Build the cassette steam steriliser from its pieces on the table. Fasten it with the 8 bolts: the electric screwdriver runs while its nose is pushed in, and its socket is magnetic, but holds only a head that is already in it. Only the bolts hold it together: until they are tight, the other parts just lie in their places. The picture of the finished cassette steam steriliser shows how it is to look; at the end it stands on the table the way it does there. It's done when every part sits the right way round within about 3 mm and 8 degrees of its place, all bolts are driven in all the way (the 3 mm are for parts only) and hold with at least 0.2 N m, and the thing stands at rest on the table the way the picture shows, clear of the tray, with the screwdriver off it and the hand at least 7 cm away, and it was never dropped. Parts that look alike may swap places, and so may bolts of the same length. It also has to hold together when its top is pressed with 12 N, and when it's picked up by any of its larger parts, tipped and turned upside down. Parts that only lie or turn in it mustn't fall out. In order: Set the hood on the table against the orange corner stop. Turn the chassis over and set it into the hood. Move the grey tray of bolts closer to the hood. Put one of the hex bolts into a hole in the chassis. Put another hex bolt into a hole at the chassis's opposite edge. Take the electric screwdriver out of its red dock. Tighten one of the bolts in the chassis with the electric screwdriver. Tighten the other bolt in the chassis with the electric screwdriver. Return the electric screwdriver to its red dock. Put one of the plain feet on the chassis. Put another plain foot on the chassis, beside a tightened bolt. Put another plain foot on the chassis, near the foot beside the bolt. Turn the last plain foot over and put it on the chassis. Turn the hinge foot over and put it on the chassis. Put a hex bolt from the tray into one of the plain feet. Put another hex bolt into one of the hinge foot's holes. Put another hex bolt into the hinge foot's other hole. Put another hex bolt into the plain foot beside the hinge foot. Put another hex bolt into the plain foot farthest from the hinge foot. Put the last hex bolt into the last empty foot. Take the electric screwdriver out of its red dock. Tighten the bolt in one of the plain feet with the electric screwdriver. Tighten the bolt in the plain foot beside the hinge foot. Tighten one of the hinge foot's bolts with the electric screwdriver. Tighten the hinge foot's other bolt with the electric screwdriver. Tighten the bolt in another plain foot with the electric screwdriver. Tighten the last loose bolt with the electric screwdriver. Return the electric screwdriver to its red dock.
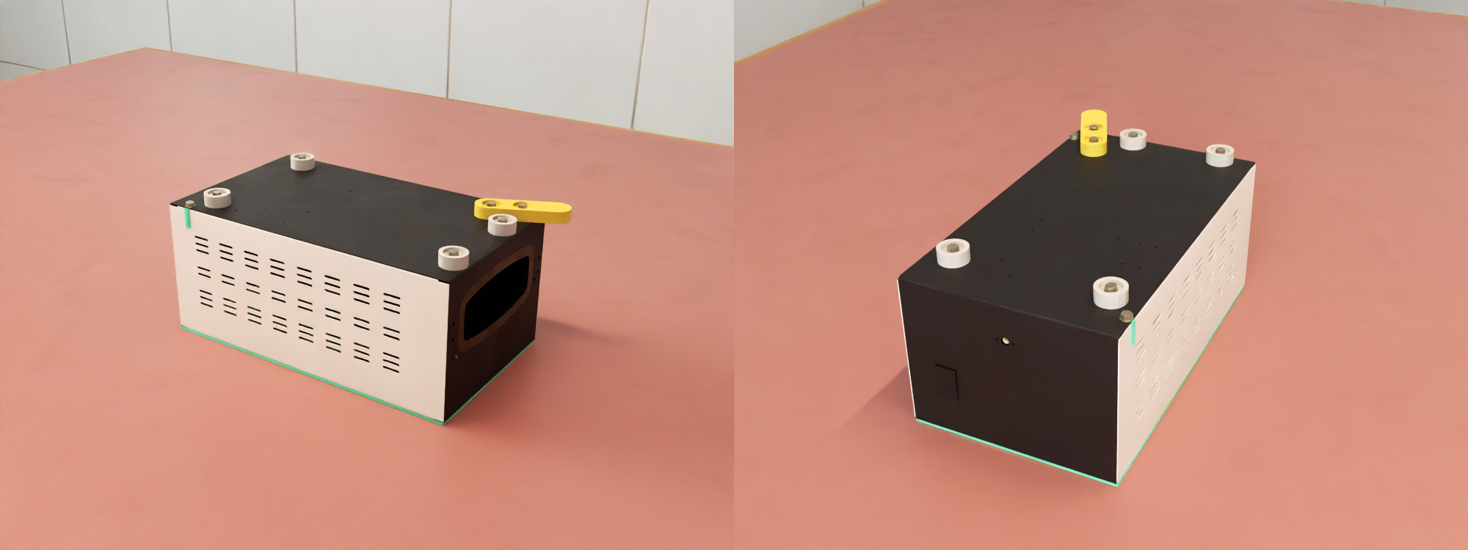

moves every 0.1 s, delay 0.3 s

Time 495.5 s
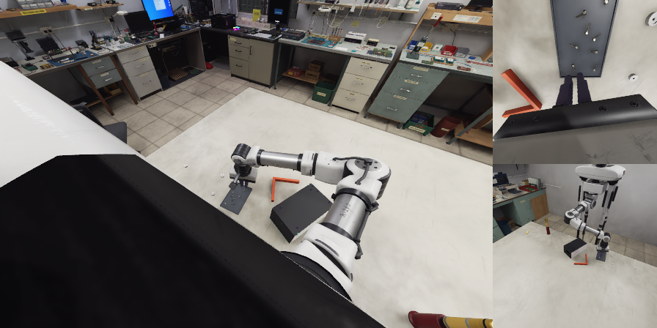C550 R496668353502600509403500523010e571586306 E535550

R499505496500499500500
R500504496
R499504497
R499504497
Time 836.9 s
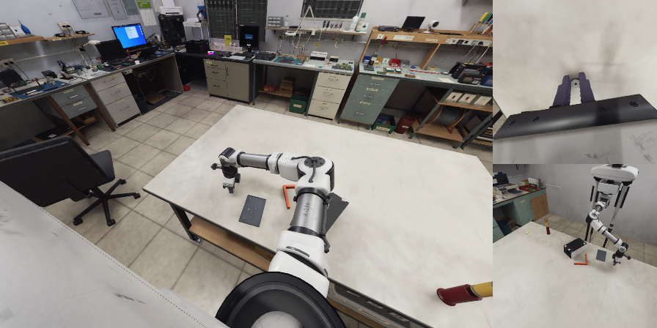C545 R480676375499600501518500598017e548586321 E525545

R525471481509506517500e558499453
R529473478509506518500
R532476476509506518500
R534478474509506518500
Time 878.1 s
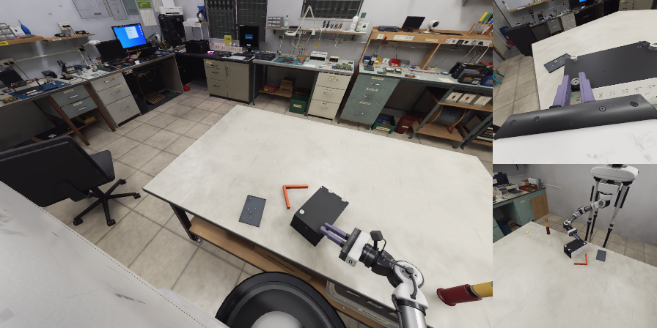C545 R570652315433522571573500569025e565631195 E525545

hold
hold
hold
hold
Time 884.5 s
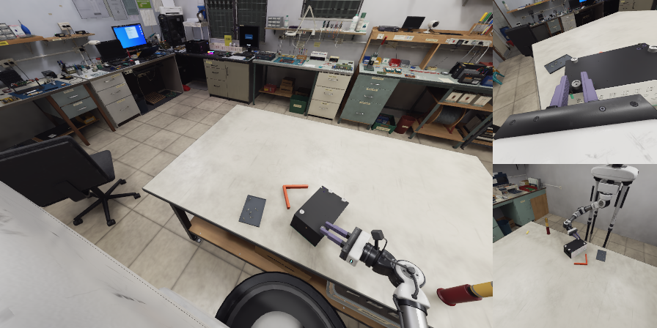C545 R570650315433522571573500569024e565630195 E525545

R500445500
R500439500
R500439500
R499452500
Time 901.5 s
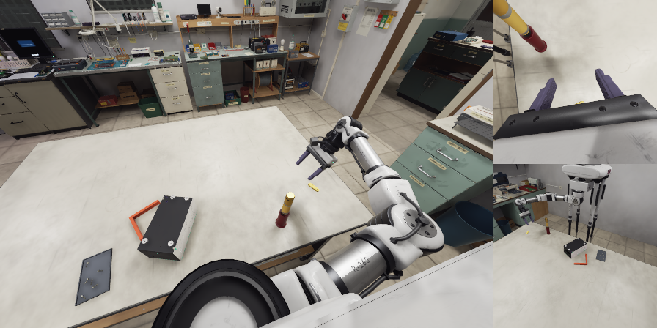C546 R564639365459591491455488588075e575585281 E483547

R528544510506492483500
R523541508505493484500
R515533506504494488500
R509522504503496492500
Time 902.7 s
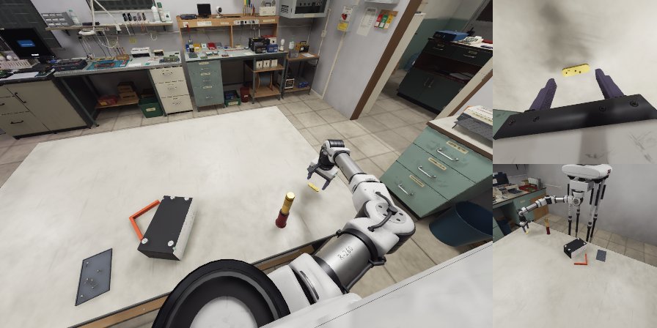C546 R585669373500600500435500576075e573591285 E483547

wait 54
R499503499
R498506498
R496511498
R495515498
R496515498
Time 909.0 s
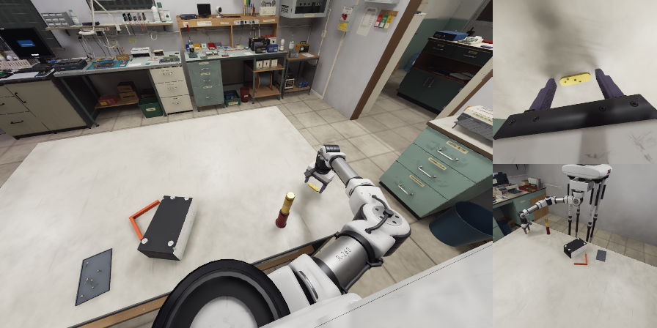C546 R583676372500600500435500576075e572595285 E483547

R500502500
hold
hold
hold
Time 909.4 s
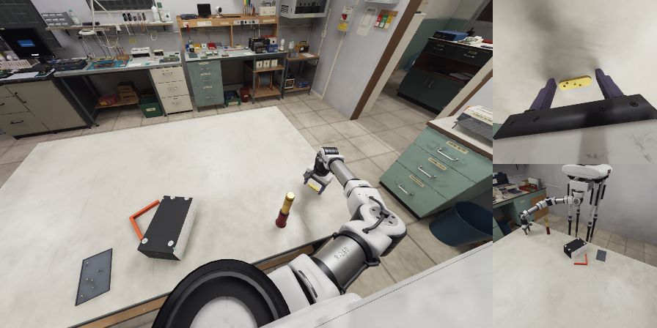C546 R583678372500600500435500576075e572596285 E483547

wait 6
R501501500500501500493
hold
R500501500500500500493
hold
R500501500500500500493
hold
R500501500500500500493
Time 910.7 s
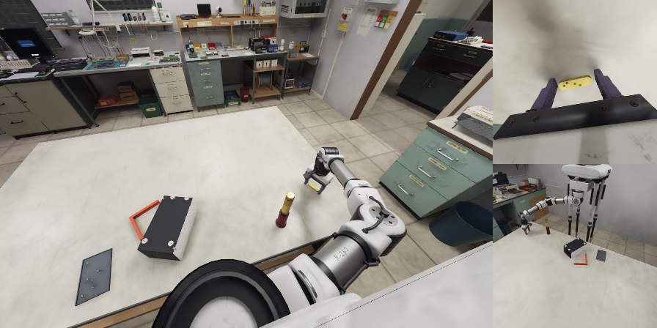C546 R583678372500600500435500576067e572596285 E483547

hold
R500501500500500500493
hold
hold
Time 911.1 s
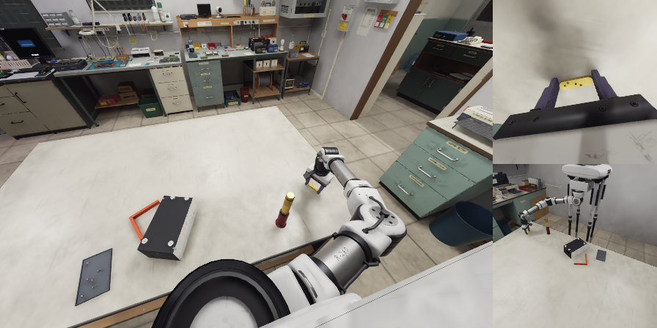C546 R583678372500600500436500576061e572596285 E483547

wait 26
R500500500
R500499499
R500495499
R500490500
R500482500
R500473500
R500460500
R501449500
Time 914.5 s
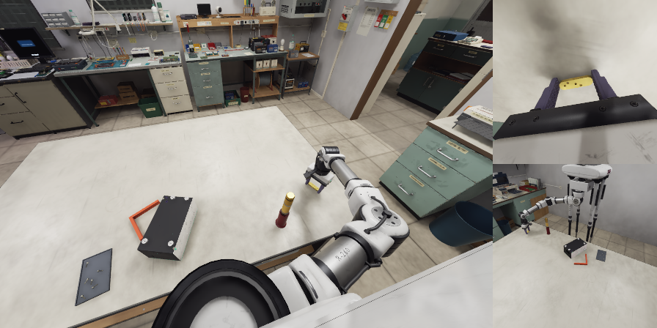C546 R583675371500600500436500576061e573593284 E483547

R500440500
R500435500
R500433501
R501434501
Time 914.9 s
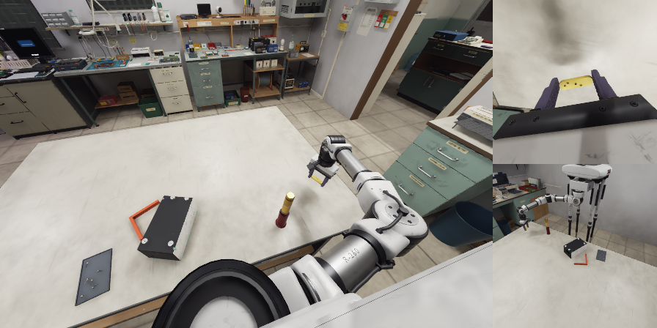C546 R584657371500600500436500576061e575582282 E483547

R501440500
R500447499
R499461500
R500475500
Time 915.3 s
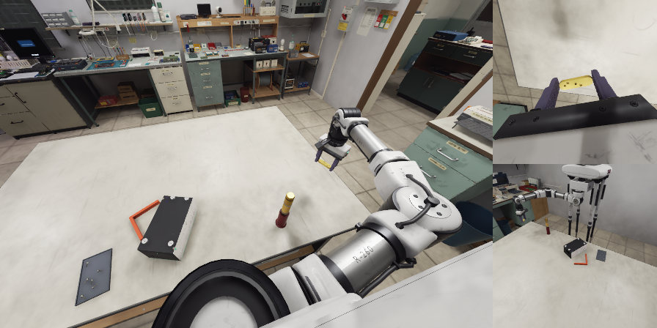C546 R584628372500600500436500576061e575568281 E483547

R500488500
hold
hold
hold
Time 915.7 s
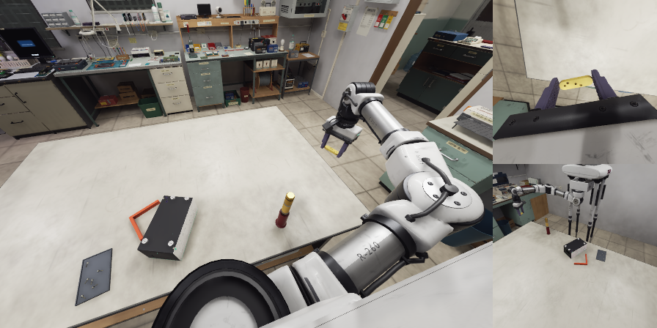C546 R584613371500600500436500577061e574562282 E483547

hold
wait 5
B498504500
B496510500
B493516500
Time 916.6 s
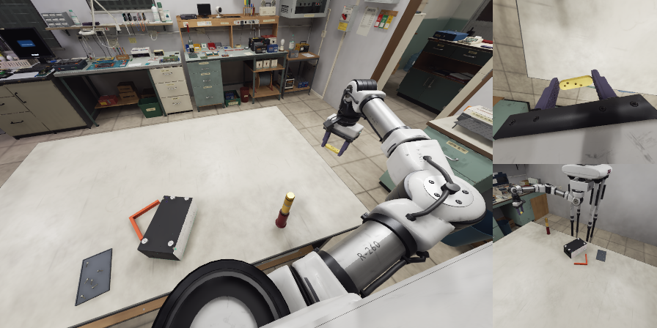C546 R583613371500600500436500576061e574562282 E483547

B490522500
B487528500
B485533500
B483536500
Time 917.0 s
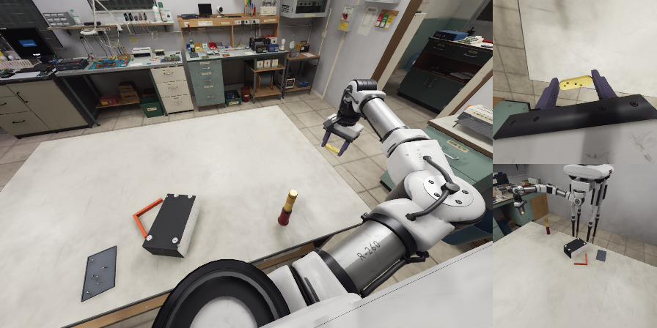C546 R583613371500600500436500576061e574562282 E483547

B482538500
B482540500
B481541501
B481541501
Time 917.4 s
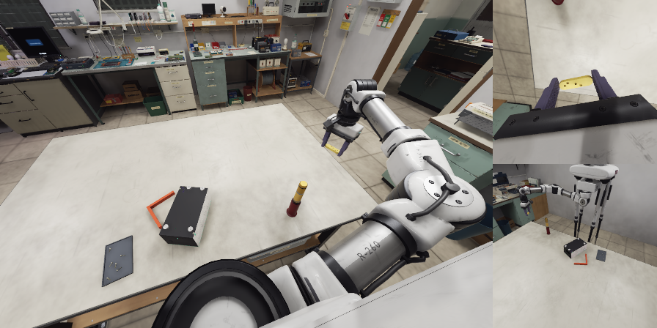C546 R583613371500600500436500576061e574562282 E483547

B482540500
B484537500
B485533500
B487529500
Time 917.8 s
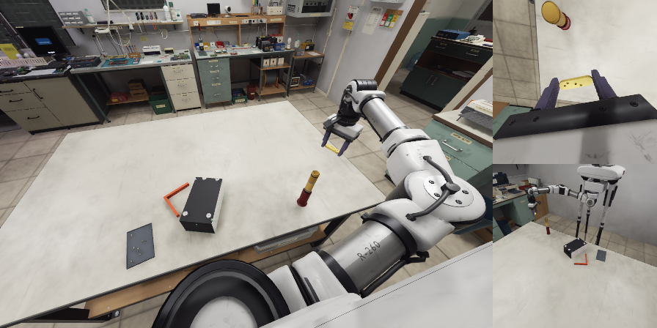C546 R583613371500600500436500576061e574562282 E483547

B489525500
B491519500
B494512500
B497506500
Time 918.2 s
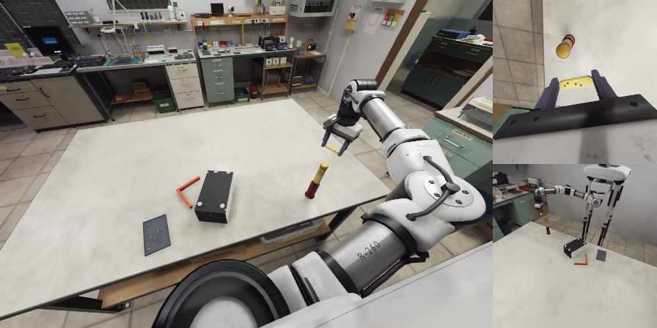C546 R583613371500600500436500576061e574562282 E483547

hold
hold
hold
hold
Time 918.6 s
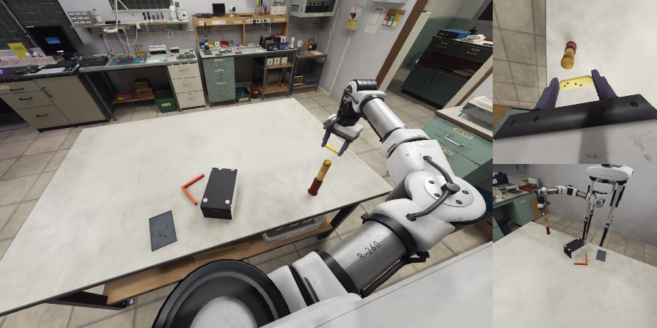C546 R583613371500600500436500576061e574562282 E483547

hold
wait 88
R498500500
R492501499499501502500
R484501497498502506500
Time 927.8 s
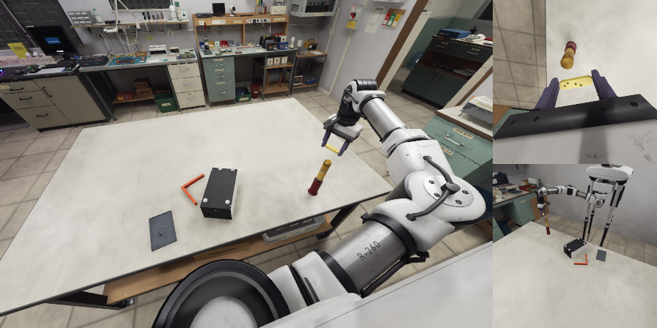C546 R583613371500600500436500576061e574562282 E483547

R470502495496503510500
R457503492495505514500
R446505490493506517500
R441507488492507520500
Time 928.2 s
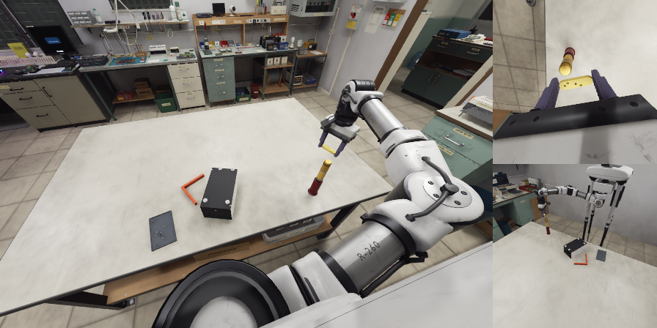C546 R576613370492600497438497578061e574563282 E483547

R439508489492507521500
R439509488492507521500
R439509488492507520500
R441510487492507520500
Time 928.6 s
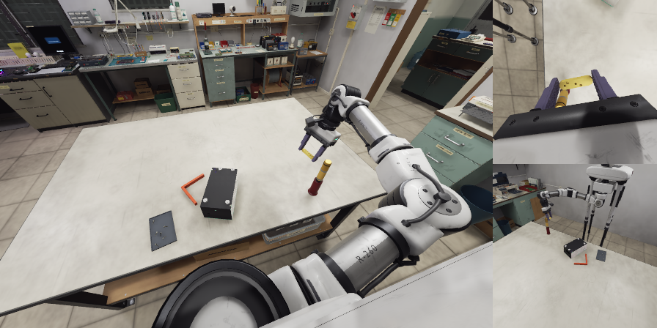C546 R552616366465593489448490585061e575570282 E483547

R442512487493507521500e503531493
R443513485493507521500
R444513484492507521500
R445514484492507521500
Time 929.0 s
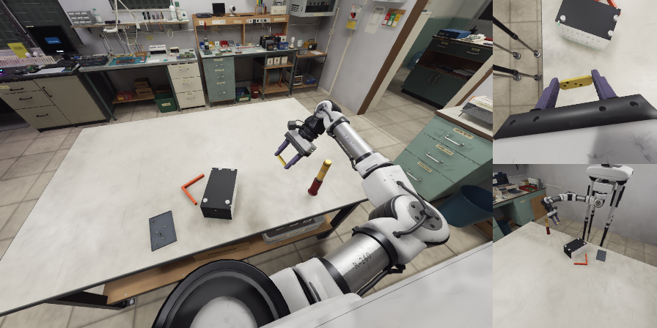C546 R526620360439578484460487591061e576582280 E483547

R446516483492507520500
R447517482493507520500
R450519480493507521500e489548479
R452521479492508521500
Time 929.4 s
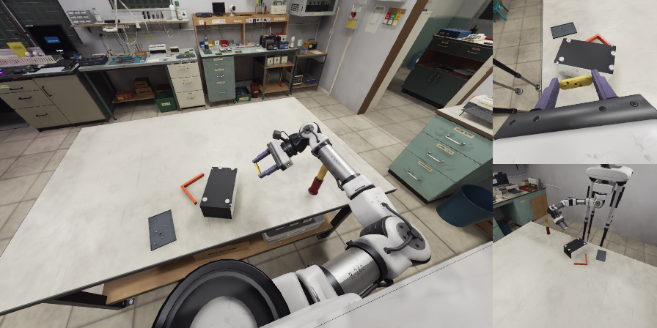C546 R503625353418554484473488596061e576599276 E483547

R454522477492507520500
R457523477493507519500
R462521478494506517500
R469519480494505515500
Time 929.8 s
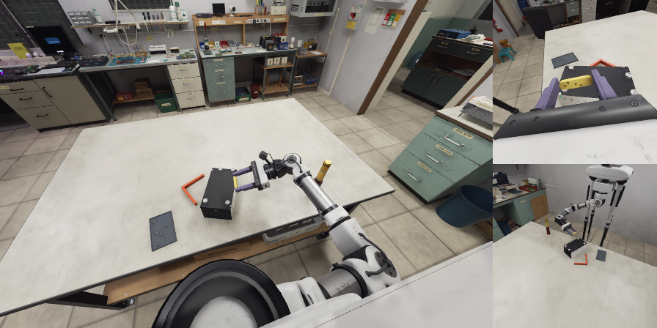C546 R482636344404525489487493599061e570622266 E483547

R479514486496504511500
R487509491498502507500
R494504496
R499501499499500500500
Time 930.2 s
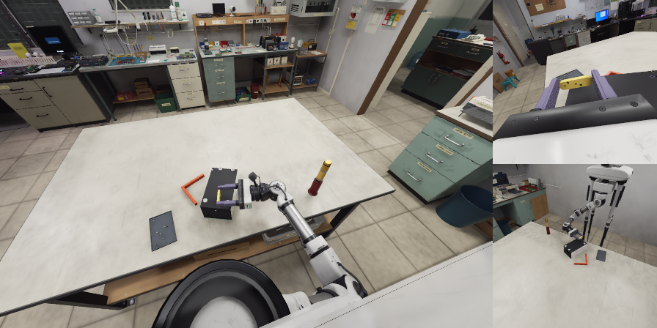C546 R468644336400502496496499600061e560639254 E483547

R501500500
hold
hold
hold
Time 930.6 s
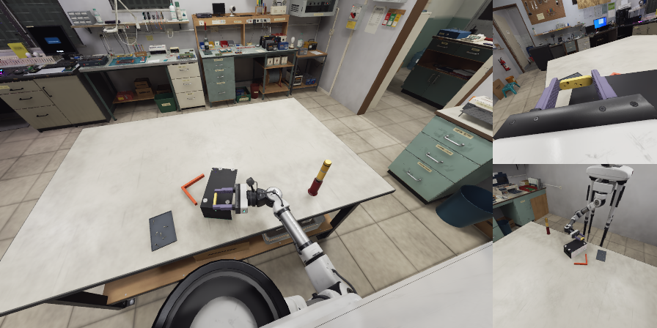C546 R467645335400500496496500600061e559640253 E483547

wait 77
R500501500
R500502500
R500504500
R499505500
R499505500
R500505500
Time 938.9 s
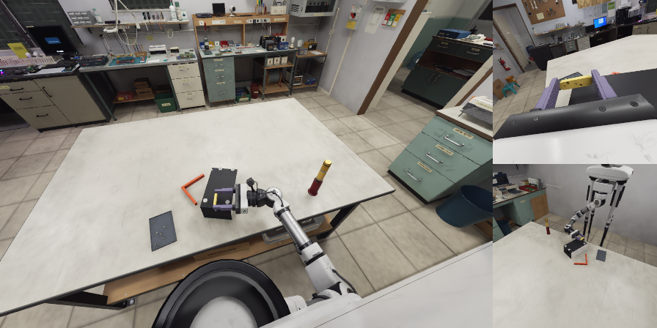C546 R467645335400500496496500600061e559640253 E483547

R500506500
R500506500
R500505500
R500504500
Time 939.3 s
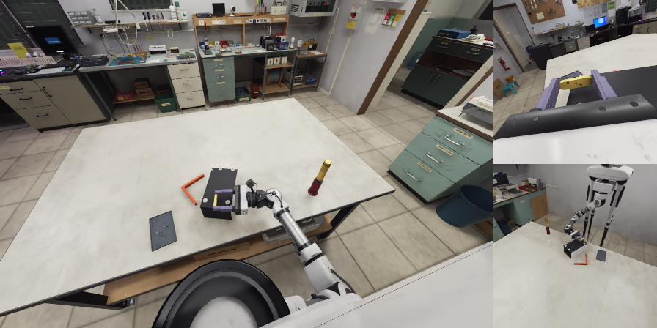C546 R467648335400500496496500600061e558641253 E483547

R500503500
R500502500
R500502500
R500503500
